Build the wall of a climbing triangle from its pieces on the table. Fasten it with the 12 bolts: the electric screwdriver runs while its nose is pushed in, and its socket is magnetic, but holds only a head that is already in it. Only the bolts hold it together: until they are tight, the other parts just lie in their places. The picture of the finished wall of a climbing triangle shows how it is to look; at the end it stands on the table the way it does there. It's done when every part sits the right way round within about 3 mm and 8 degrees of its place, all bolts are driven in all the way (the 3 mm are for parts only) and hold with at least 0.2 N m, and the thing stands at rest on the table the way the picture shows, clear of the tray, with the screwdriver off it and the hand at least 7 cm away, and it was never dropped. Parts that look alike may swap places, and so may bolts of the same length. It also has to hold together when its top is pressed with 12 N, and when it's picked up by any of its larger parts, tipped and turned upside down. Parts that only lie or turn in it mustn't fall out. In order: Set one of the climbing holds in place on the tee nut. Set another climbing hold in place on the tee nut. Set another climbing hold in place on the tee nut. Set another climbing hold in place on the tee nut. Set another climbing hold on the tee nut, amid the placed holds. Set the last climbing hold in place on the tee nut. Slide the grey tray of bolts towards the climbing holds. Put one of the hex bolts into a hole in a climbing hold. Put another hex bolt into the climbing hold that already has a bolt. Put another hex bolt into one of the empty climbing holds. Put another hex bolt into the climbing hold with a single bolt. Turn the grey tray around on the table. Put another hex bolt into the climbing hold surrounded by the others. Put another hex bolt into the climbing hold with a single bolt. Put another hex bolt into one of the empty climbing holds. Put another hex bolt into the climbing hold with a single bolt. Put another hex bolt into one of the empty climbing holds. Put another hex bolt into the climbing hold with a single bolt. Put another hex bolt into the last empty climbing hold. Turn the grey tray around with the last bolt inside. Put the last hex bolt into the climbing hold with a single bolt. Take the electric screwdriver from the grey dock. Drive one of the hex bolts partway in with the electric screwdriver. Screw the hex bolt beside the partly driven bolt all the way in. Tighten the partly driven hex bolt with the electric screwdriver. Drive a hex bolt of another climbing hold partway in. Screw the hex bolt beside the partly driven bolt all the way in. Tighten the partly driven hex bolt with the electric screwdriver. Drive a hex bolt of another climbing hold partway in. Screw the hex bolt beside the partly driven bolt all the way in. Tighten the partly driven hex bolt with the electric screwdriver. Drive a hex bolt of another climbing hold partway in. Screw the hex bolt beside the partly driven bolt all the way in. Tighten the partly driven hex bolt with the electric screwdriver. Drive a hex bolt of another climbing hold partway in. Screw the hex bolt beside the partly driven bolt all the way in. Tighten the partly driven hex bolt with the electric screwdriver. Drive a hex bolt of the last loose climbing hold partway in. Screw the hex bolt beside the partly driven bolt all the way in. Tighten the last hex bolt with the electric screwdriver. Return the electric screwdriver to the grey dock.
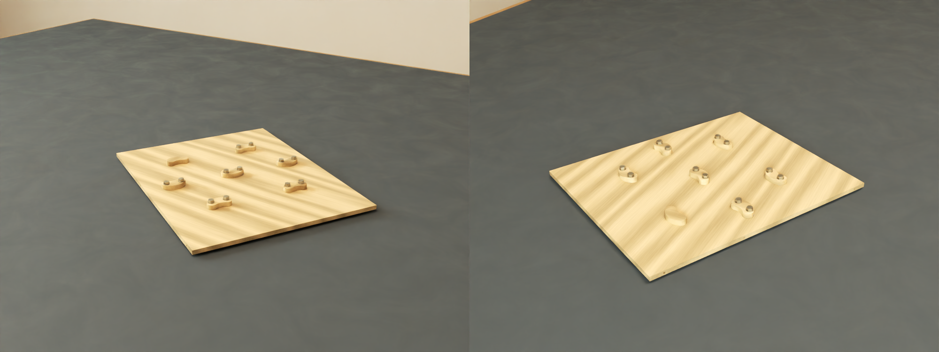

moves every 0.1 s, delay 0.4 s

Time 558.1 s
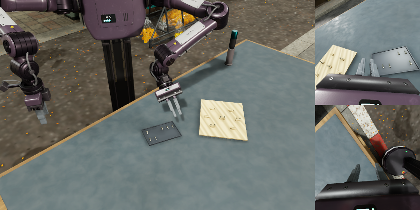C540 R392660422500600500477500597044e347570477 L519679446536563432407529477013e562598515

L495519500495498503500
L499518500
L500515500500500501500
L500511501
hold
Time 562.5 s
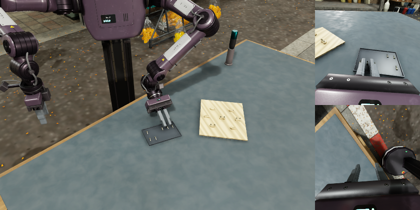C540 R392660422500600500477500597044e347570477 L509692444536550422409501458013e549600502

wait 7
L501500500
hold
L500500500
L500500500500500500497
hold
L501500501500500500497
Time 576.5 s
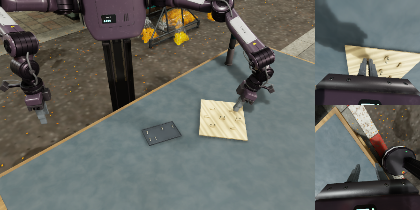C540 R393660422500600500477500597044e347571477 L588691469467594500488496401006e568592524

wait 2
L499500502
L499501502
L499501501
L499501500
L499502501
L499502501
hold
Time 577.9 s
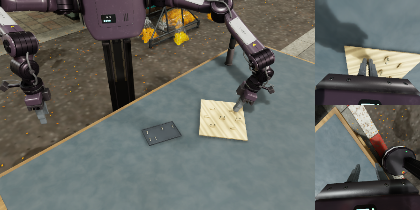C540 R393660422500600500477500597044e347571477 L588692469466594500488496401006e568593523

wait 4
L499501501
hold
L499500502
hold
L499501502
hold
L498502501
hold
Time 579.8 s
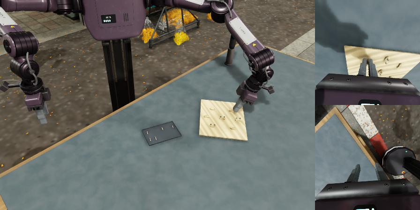C540 R393660422500600500477500597044e347571477 L588692469466594500488496401006e568593523

hold
hold
hold
hold
L499501502
L499500501
hold
L498500502
L498500502
hold
L499501501
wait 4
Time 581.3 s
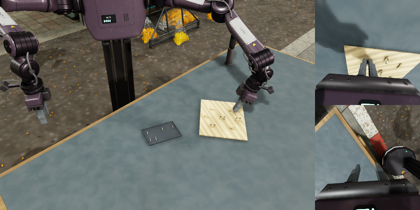C540 R393660422500600500477500597044e347571477 L588692469467594500488496401006e568593524

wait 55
L498501501500500500514
L498501501500500500507
hold
hold
hold
hold
hold
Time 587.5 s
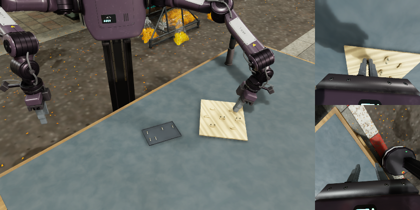C540 R393660422500600500477500597044e347571477 L588692469466594500489496401006e568593523

L500494502
L500488502
L497480500499501499500
L492474498497502498500
L482478495494504497500
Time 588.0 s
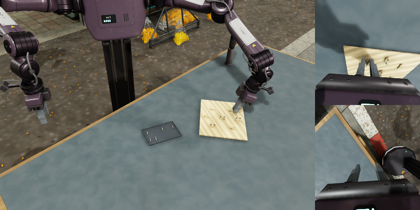C540 R393660422500600500477500597044e347571477 L588692469466594501488496401013e568593523

L472486490489507495500e512489530
Re503500497 L464493485485511492500
L458497481483513490500e508498527
Re502503499 L454500480482514489500
L453498479482514488500
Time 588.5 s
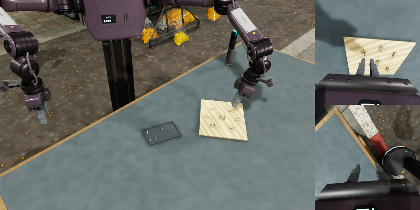C540 R393660422500600500477500597044e347571477 L583682467470595495483490402013e572587531

L453499481482513487500
L453500482483513487500
L453498480484513486500
L453498479484513485500
L455497479484513483500
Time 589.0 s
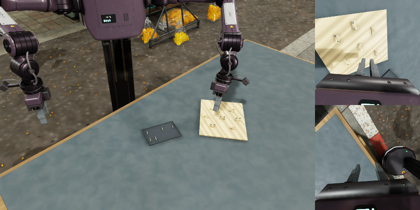C540 R393660422500600500477500597044e347570477 L560681456486594470455467417013e576585545

L456497480485512482500
L454497480486511482500
L453496480486511482500
L453497481487510481500e475507453
L455498482487509480500
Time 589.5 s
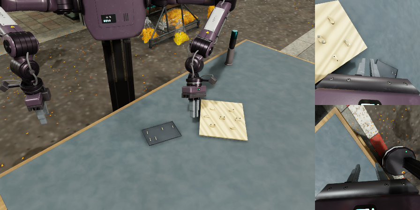C540 R393660422500600500477500597044e347570477 L534680444502583444427464443013e575587539

L456498483488509480500
L458499485489507481500
L467505488491505485500
L478514493494504489500
L489519497497502494500
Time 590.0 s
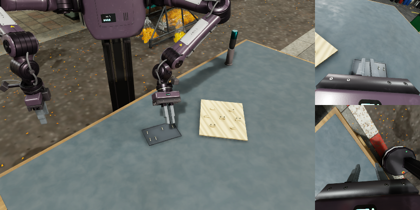C540 R392660422500600500477500597044e347570476 L509679433516563424407483466013e563591516

L496519500
L501516502
L502512502
L501506501
hold
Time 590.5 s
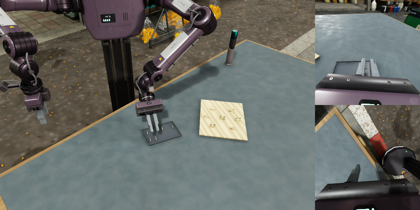C540 R392660422500600500477500597044e347570476 L495686428523550416403501474013e545597499

hold
hold
hold
hold
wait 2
L501500501
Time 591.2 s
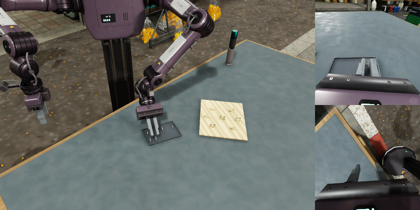C540 R392660422500600500477500597044e347570477 L495690428522550416403500474013e542598497

hold
hold
L500499501
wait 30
L501500501
L501502500499499500500
L501504500500497500500
L501506501500497500500
L502505502500497500500
L501502502
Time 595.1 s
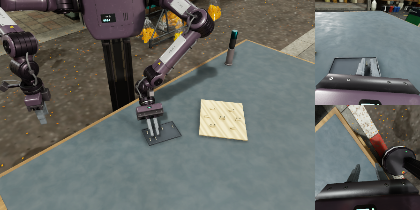C540 R392660422500600500477500597044e347570476 L496691428523550416403500474013e542598497

hold
hold
hold
hold
hold
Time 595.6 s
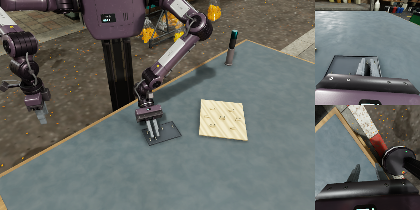C540 R392660422500600500477500597044e347570476 L496693428526550417405500470013e541602497

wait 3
L501501501
L501501500
hold
hold
L501501502500500500497
hold
L500501501500500500497
L500501501501500500497
L501501502501500500497
hold
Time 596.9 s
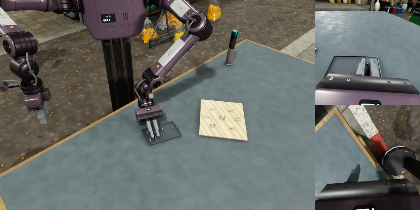C540 R392660422500600500477500597044e347570476 L496693428527549417405500469013e541602497

hold
L501501501500501500506
L501501501500501500506
hold
hold
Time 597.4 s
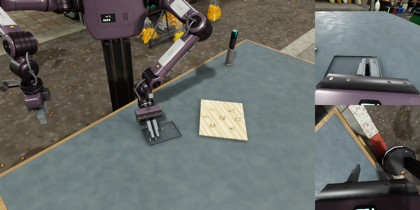C540 R392660422500600500477500597044e347570476 L496693428527549417405500469007e541603497

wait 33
L501499501501500500490
L500494501
L501486501
L503474502
L508468504502501498500
L514474507506503494500
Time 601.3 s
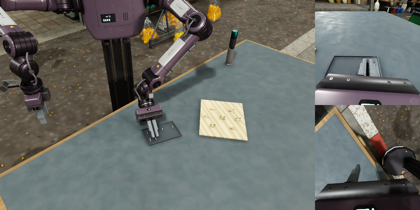C540 R392660422500600500477500597044e347570476 L496693428526550417405501470006e541602497

L521485510510506490500
L528494513514508487500
L533499515516510485500e516490513
L535502517518511485500
L535500517518511485500
